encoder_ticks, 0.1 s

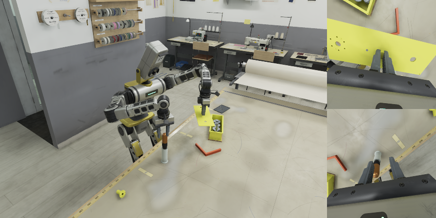R joints 103 44 -82 89 -81 107 -112, 475 -228 269, 0 0 -100, -36 -93 0, 40. L joints 122 27 -110 82 -61 90 97, 485 129 279, 0 0 -100, 73 -69 0, 8. Torso joints 345. Base. Camera 1200 -920 982, -64 61 -48, 69 73 1
3220,2550,1110,3061,1128,3262,773,40,3437,2350,794,2979,1350,3070,3152,8,345,0,0,2048

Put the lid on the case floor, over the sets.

3218,2531,1110,3048,1126,3260,761,40,3446,2369,792,2997,1347,3074,3160,0,346,0,0,2048
